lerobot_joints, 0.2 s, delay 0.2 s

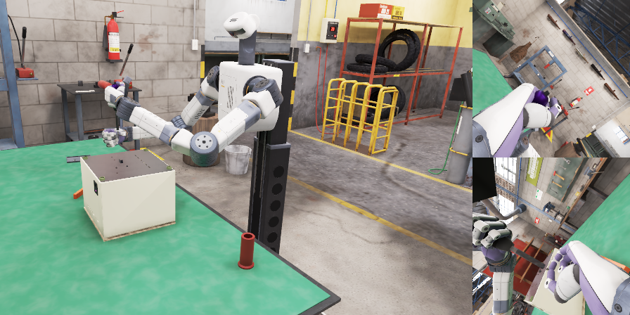R joints 24 29 -26 84 135 -44 2, 578 -78 219, -20 96 20, 98 20 3, 0, tips 18 40 106, 19 53 107, 6 43 68, -10 42 61, -21 41 55. L joints 58 16 -52 83 130 -38 21, 543 -137 398, -55 -83 9, -83 55 -11, 0, tips 35 -64 103, 20 -37 69, 5 -36 68, -9 -32 64, -21 -30 62. Torso joints 680. Base. Camera 834 1456 655, -44 -84 -32, -89 45 5
{"right_j1.pos": 23.9, "right_j2.pos": 28.7, "right_j3.pos": -26.3, "right_j4.pos": 84.2, "right_j5.pos": 135.0, "right_j6.pos": -43.9, "right_j7.pos": 1.8, "right_grip.pos": 0, "right_thumb_x.pos": 17.7, "right_thumb_y.pos": 39.6, "right_thumb_z.pos": 106.1, "right_index_x.pos": 19.0, "right_index_y.pos": 52.5, "right_index_z.pos": 107.5, "right_middle_x.pos": 6.2, "right_middle_y.pos": 43.3, "right_middle_z.pos": 68.3, "right_ring_x.pos": -9.5, "right_ring_y.pos": 41.5, "right_ring_z.pos": 61.1, "right_little_x.pos": -21.3, "right_little_y.pos": 40.5, "right_little_z.pos": 55.3, "left_j1.pos": 57.7, "left_j2.pos": 15.7, "left_j3.pos": -51.6, "left_j4.pos": 83.3, "left_j5.pos": 129.7, "left_j6.pos": -37.6, "left_j7.pos": 20.9, "left_grip.pos": 0, "left_thumb_x.pos": 35.4, "left_thumb_y.pos": -63.6, "left_thumb_z.pos": 102.7, "left_index_x.pos": 19.9, "left_index_y.pos": -37.0, "left_index_z.pos": 68.8, "left_middle_x.pos": 5.4, "left_middle_y.pos": -35.8, "left_middle_z.pos": 68.5, "left_ring_x.pos": -9.1, "left_ring_y.pos": -32.0, "left_ring_z.pos": 64.4, "left_little_x.pos": -21.4, "left_little_y.pos": -30.3, "left_little_z.pos": 62.0, "t1.pos": 679.9, "forward.pos": 0.0, "left.pos": 0.0, "turn_left.pos": 0.0}

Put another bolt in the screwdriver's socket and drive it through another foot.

{"right_j1.pos": 24.1, "right_j2.pos": 29.0, "right_j3.pos": -26.3, "right_j4.pos": 84.9, "right_j5.pos": 134.6, "right_j6.pos": -42.8, "right_j7.pos": 2.6, "right_grip.pos": 0, "right_thumb_x.pos": 17.8, "right_thumb_y.pos": 40.7, "right_thumb_z.pos": 105.2, "right_index_x.pos": 19.1, "right_index_y.pos": 50.5, "right_index_z.pos": 106.4, "right_middle_x.pos": 6.2, "right_middle_y.pos": 43.4, "right_middle_z.pos": 68.4, "right_ring_x.pos": -9.6, "right_ring_y.pos": 41.7, "right_ring_z.pos": 61.0, "right_little_x.pos": -21.0, "right_little_y.pos": 40.0, "right_little_z.pos": 55.7, "left_j1.pos": 57.9, "left_j2.pos": 15.8, "left_j3.pos": -51.7, "left_j4.pos": 83.4, "left_j5.pos": 129.6, "left_j6.pos": -37.5, "left_j7.pos": 21.1, "left_grip.pos": 0, "left_thumb_x.pos": 33.9, "left_thumb_y.pos": -65.2, "left_thumb_z.pos": 102.0, "left_index_x.pos": 21.1, "left_index_y.pos": -45.0, "left_index_z.pos": 58.8, "left_middle_x.pos": 5.0, "left_middle_y.pos": -45.8, "left_middle_z.pos": 57.5, "left_ring_x.pos": -10.2, "left_ring_y.pos": -43.0, "left_ring_z.pos": 52.4, "left_little_x.pos": -21.7, "left_little_y.pos": -41.2, "left_little_z.pos": 46.9, "t1.pos": 680.0, "forward.pos": 0.0, "left.pos": 0.1, "turn_left.pos": 0.0}
